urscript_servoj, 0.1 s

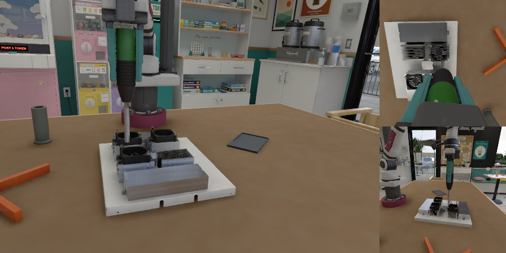R joints 21 29 80 -24 84 -34, 418 -159 231, 0 0 -100, -20 -98 0, 37. Camera 949 -277 298, -85 43 -30, 43 90 5
servoj([0.3629, 0.5079, 1.3961, -0.4237, 1.4667, -0.5849])
rq_move(136)

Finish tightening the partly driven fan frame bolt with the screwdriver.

servoj([0.3707, 0.5096, 1.3878, -0.4268, 1.4749, -0.5959])
rq_move(168)
